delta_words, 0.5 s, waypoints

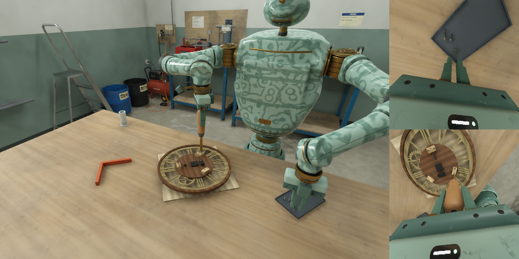R 24 370 740, 0 100 0, -14 0 99, 34. L 323 536 457, -1 100 0, 91 1 -42, 12. Base. Camera 578, -1 49 87, 100 1 0

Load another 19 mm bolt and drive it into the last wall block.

R down 4 tipaway 0 close 10 L right 0 B500500500
